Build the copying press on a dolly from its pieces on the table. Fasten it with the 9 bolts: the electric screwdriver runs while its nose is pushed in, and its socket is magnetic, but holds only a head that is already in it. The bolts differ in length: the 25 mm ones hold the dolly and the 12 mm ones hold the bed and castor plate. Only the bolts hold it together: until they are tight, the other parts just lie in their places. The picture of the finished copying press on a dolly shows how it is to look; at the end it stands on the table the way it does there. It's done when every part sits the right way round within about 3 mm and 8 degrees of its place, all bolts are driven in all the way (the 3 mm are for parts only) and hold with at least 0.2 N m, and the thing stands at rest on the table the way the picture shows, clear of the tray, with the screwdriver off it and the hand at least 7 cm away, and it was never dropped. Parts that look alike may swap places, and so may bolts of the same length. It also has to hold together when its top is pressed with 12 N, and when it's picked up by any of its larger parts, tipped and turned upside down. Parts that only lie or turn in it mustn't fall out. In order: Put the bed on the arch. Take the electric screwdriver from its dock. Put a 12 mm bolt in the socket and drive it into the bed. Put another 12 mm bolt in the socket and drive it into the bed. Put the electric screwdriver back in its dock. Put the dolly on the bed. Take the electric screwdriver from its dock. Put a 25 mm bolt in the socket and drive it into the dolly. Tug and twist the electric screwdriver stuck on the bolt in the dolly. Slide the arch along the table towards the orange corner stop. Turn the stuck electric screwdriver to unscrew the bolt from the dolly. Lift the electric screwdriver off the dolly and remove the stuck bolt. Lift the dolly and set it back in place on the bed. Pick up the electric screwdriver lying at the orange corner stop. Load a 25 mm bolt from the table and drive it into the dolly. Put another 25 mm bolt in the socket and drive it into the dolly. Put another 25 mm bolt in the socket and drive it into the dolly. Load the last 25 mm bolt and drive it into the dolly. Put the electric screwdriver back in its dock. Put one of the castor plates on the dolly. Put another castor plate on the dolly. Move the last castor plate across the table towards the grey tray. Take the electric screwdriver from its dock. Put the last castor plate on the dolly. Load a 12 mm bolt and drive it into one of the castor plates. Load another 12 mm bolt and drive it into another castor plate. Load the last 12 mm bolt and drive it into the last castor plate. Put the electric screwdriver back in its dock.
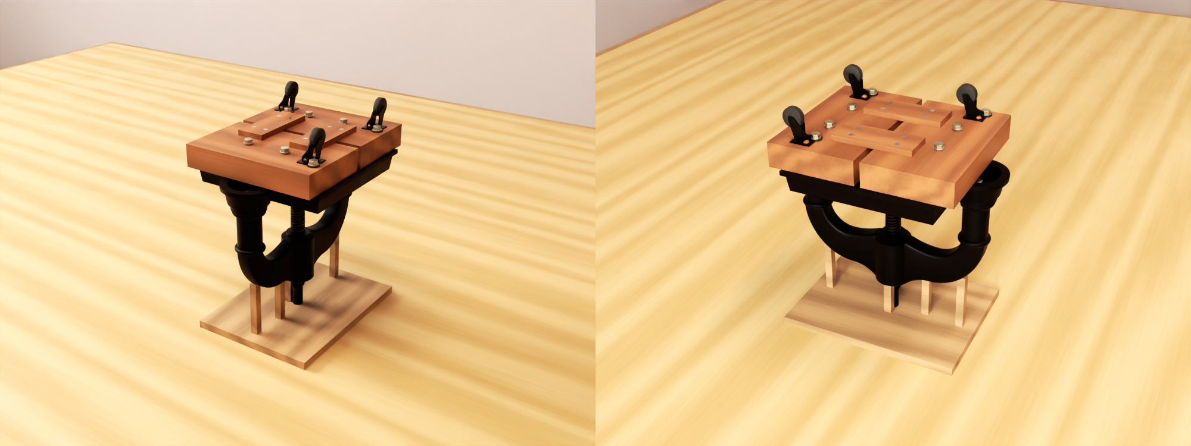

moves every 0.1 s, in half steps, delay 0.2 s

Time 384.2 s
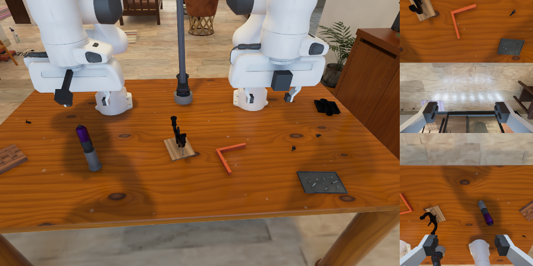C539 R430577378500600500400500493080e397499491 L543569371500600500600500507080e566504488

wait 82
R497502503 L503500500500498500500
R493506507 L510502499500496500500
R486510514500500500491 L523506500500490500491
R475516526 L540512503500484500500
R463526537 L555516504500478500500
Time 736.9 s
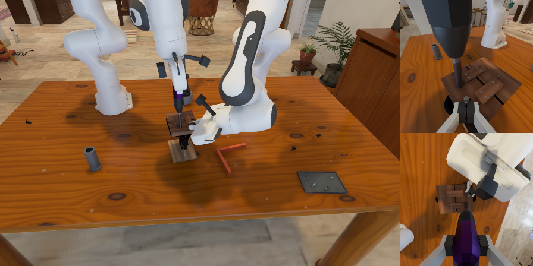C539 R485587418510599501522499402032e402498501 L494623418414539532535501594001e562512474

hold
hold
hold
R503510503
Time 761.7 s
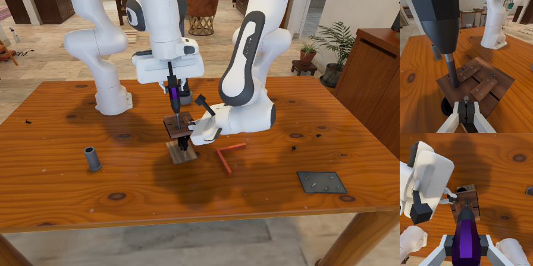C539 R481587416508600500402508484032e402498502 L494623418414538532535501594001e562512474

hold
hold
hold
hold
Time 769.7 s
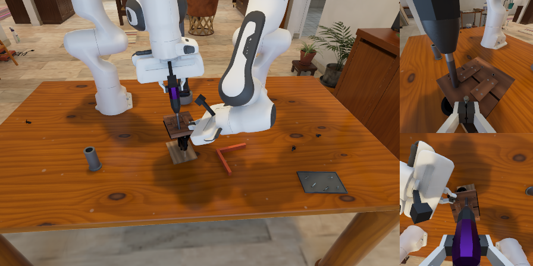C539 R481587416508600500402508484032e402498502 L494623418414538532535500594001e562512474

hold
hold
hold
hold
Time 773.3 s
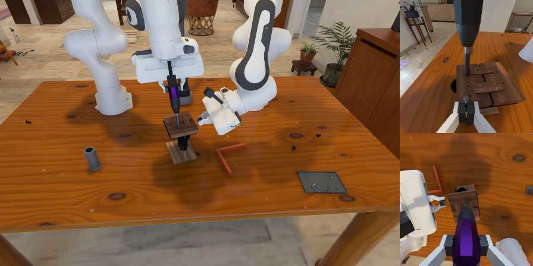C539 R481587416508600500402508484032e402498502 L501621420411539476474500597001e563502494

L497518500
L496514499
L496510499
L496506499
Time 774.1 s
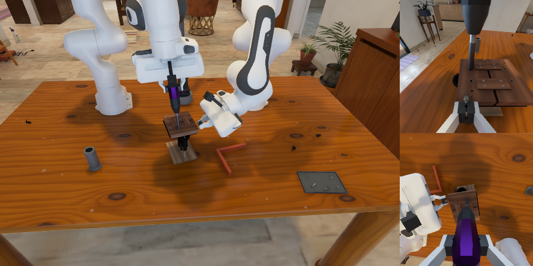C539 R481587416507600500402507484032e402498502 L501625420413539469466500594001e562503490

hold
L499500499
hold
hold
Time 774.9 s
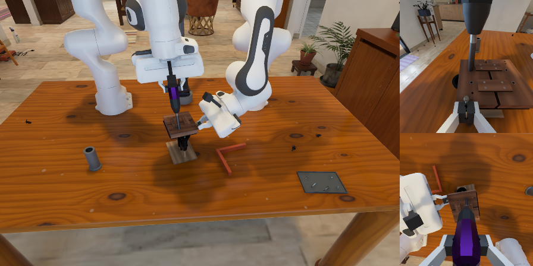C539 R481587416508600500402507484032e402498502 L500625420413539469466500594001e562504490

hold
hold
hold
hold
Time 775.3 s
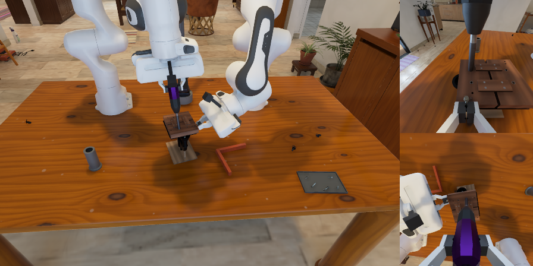C539 R481587416507600500402507484032e402498502 L500625420413539469466500594001e562504490

hold
hold
hold
hold
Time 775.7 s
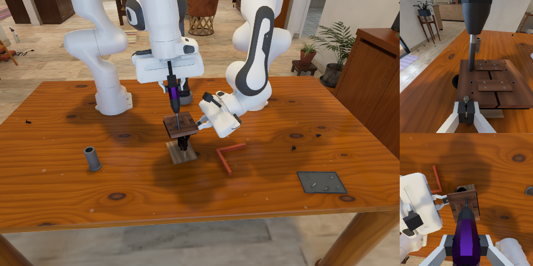C539 R481587416508600500402507484032e402498502 L500625420413539469466500594001e562504490

hold
hold
hold
hold
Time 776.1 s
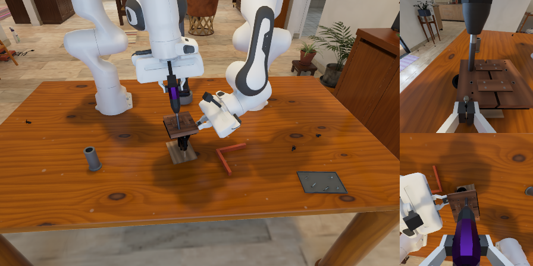C539 R481587416507600500402507484032e402498502 L500625420413539469466500594001e562504490

hold
hold
hold
hold
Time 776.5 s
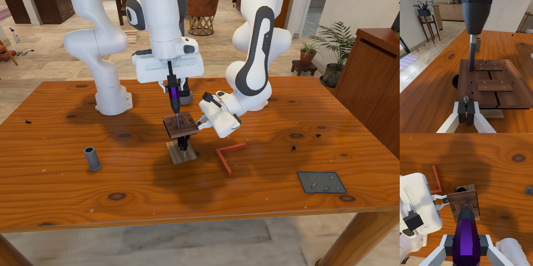C539 R481587416507600500402507484032e402498502 L500625420413539469466500594001e562504490

hold
hold
hold
hold
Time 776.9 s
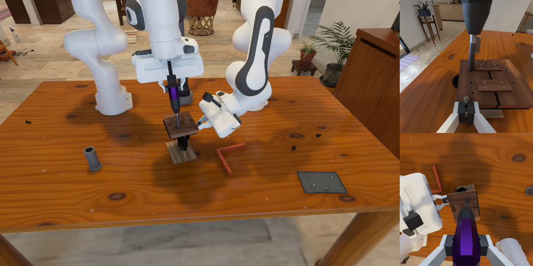C539 R481587416508600500402507484032e402498502 L500625420413539469466500594001e562504490

hold
hold
hold
hold
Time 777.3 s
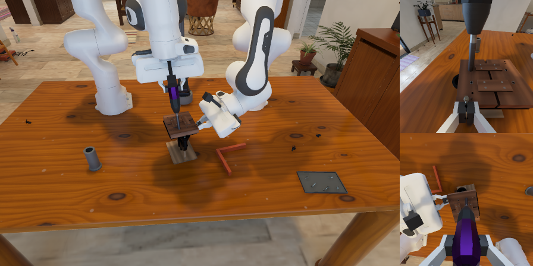C539 R481587416508600500402507484032e402498502 L500625420413539469466500594001e562504490

hold
hold
hold
hold
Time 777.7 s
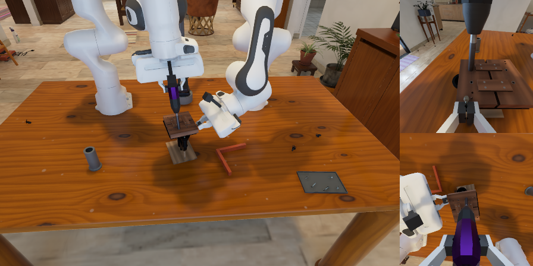C539 R481587416507600500402507484032e402498502 L500625420413539469466500594001e562504490

hold
hold
hold
hold
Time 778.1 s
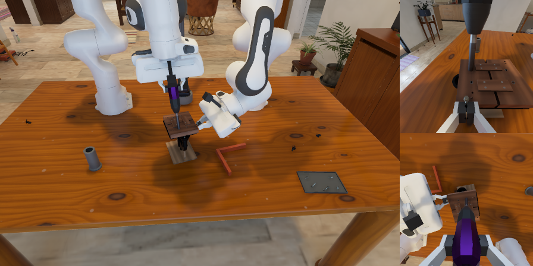C539 R481587416507600500402507484032e402498502 L500625420413539469466500594001e562504490

hold
hold
hold
R501504501
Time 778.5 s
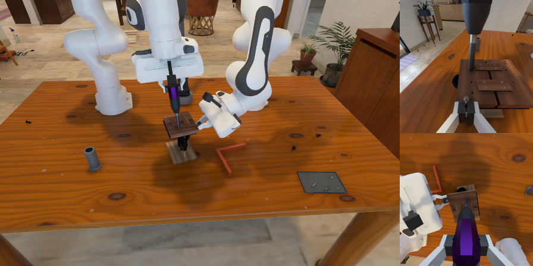C539 R481587416507600500402507484032e402498502 L500625420413539469466500594001e562504490

R500502500
hold
hold
hold
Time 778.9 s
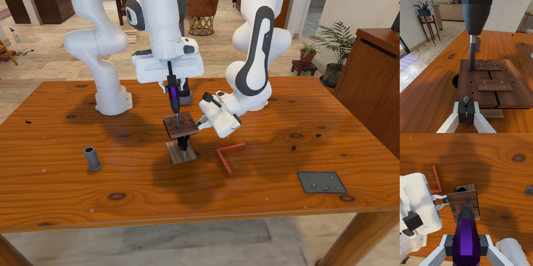C539 R481587416507600500402507484032e402498502 L500625420413539469466500594001e562504490

hold
hold
hold
R501504501
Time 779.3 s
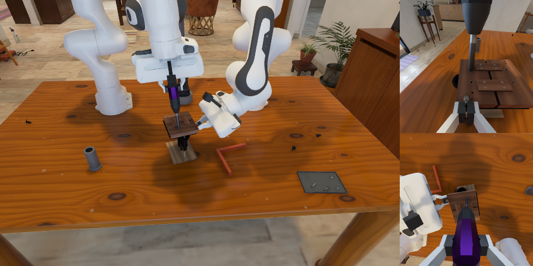C539 R481587416507600500402507484032e402498502 L500625420413539469466500594001e562504490

hold
R503504500500500500500 L499500499
R503506500500500503500
R504506501 L499502499
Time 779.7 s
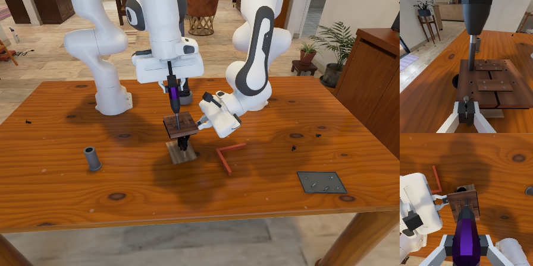C539 R481587416507600500402507484031e402498502 L500625420413539469466500594001e562504490

R504506501
R504508501500502503500
R503508500
R503510500500500503500
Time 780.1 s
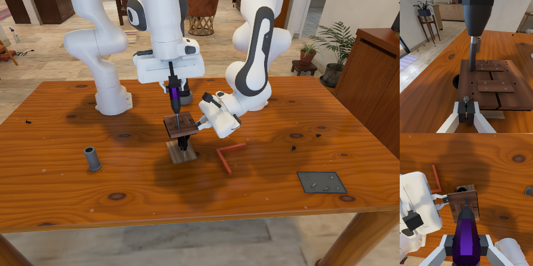C539 R481587416506600500402506483032e402498502 L500625420413539469466500594001e562504490

R503510500 L497502500
hold
R504510501500500503500
hold
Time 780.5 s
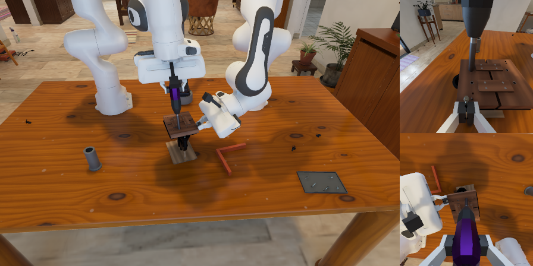C539 R482588416506600500401505484032e403498501 L500626420413539469466500594001e562504490

L499500499
hold
hold
hold
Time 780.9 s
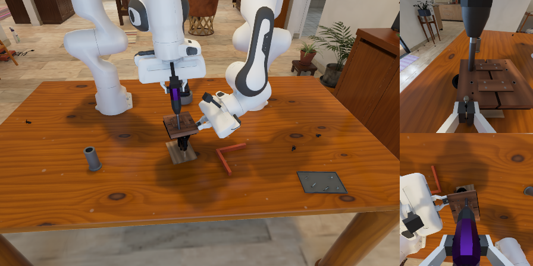C539 R482588416505600500401505484032e403499501 L500626420413539469466500594001e562504490

hold
hold
hold
hold
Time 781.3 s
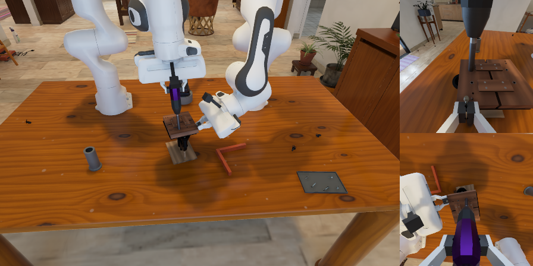C539 R482588416505600500401505484032e403499501 L500626419413539469466500594001e562504490

hold
hold
hold
hold
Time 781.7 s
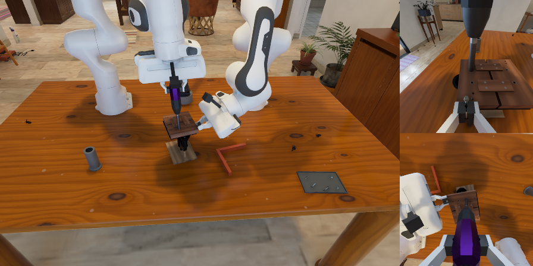C539 R482588416505600499401505484032e403499501 L500626419413539469466500594001e562504490

hold
hold
hold
R501510501
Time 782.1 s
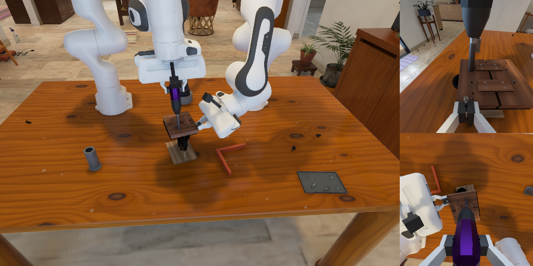C539 R482588416505600499401505484032e403499501 L500626419413539468466500594001e562504490

hold
hold
hold
hold
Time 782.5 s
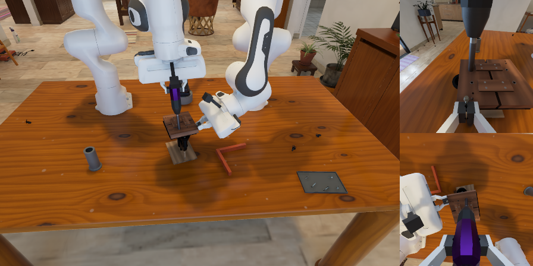C539 R482588416505600499401505484032e403499501 L500626419413539469466500594001e562504490

hold
hold
L497500500
hold
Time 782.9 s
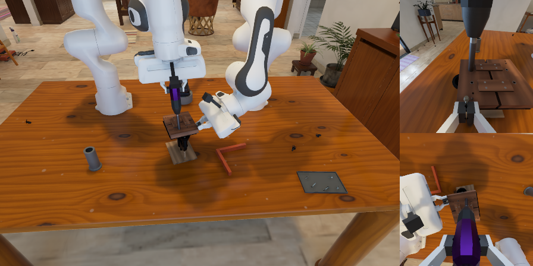C539 R482588416505600499401505484032e403499501 L500626419413539469466500594001e562504490

R503508503500500503500
hold
R503510503 L497502500
R506510503500500506500 L496502499
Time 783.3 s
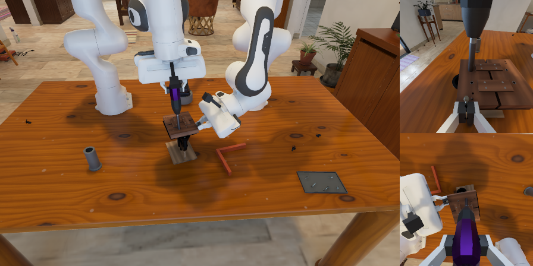C539 R482588416505600499401505484032e403499501 L500626419413539468466500594001e562504490

hold
R504512504500500506500
R504512504500500506500
R507512504500498506500 L493502499
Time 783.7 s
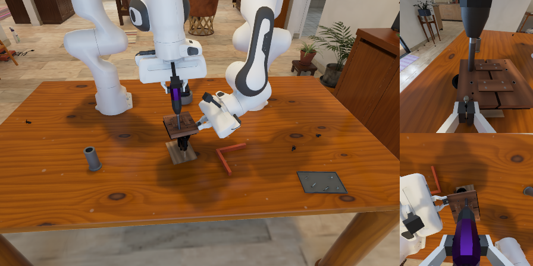C539 R482588416504600499401504484032e403499500 L500626420413539469466500594001e562504490

R507514504499498507500
R507514504 L491502497500500500500
R507514504500500506500
R506514503500500506500 L490502496
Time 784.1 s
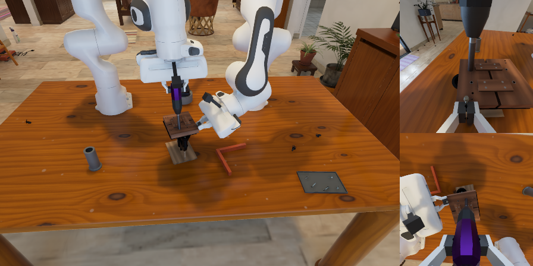C539 R483588416503600499401503484032e403499500 L500626420413539468466500594001e562504490

R504514504
hold
hold
hold
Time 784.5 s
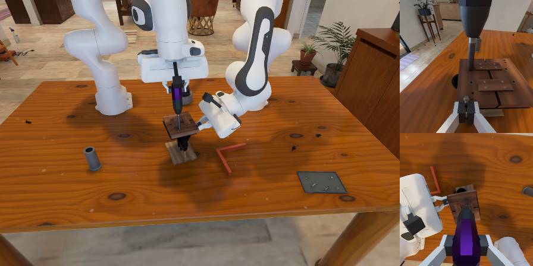C539 R483588416502600499401502484032e404499499 L500626420414539468466500594001e562504490

hold
hold
hold
hold
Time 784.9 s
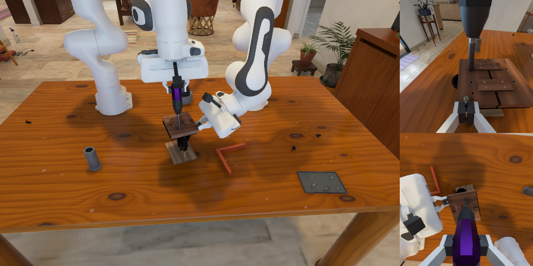C539 R483588416502600499401502484032e404499499 L500626419414539468465500594001e562504490

hold
hold
hold
hold
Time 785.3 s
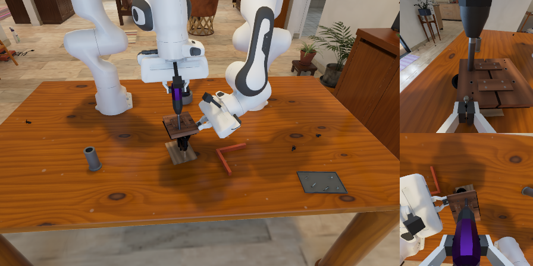C539 R483588416502600499401502484032e404499499 L500626419414539468466500594001e562504490

hold
hold
hold
hold
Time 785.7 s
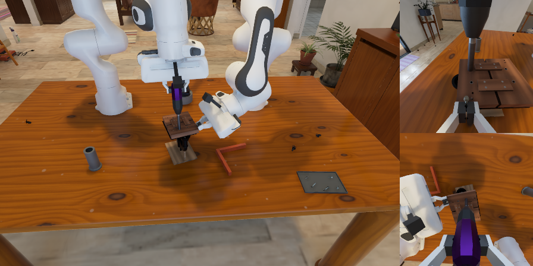C539 R483588416502600498401502484032e404499499 L500626419414539468465500594001e562504490

hold
hold
hold
hold
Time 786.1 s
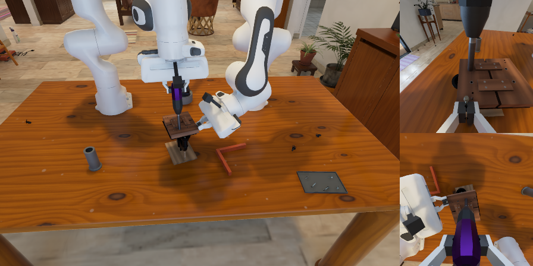C539 R483588416502600498401502484032e404499499 L500626419414539468465500594001e562504490

hold
hold
hold
hold
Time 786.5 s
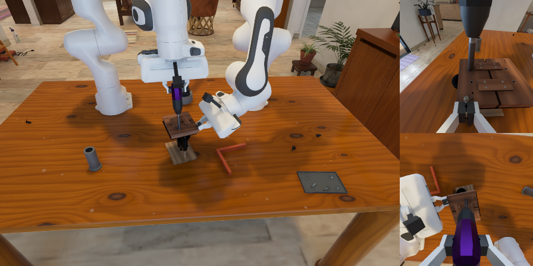C539 R483588416502600498401502484032e404499499 L500626419414539468465500594001e561504490

hold
R506512506501500507500
hold
R507514504
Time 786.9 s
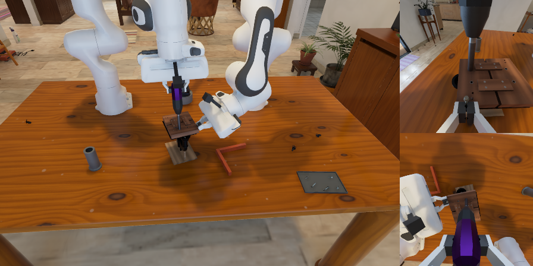C539 R483588416502600498401502484032e404499499 L500626419414539468465500594001e562504490

R507514504501498507500 L487502496
R509514506500498508500
hold
R507514504501500507500 L486502494
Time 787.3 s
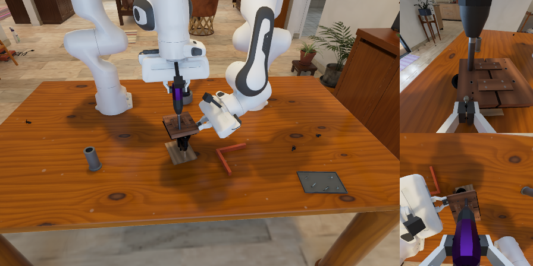C539 R484588416500600498401500484032e404499498 L500626419414539468465500594001e562504490

R507514504501500507500
R509514506500500508500 L483504494
R507514507500498508500
hold
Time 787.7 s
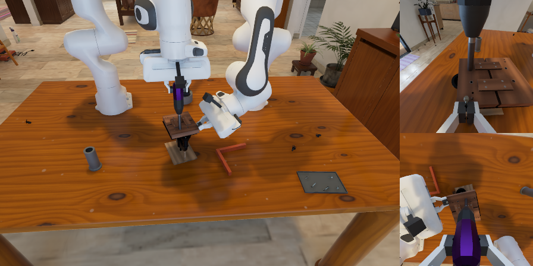C539 R485588416499600498401499485032e405499498 L500626419414539468465500594001e562504490

hold
hold
R506514506501500507500
hold
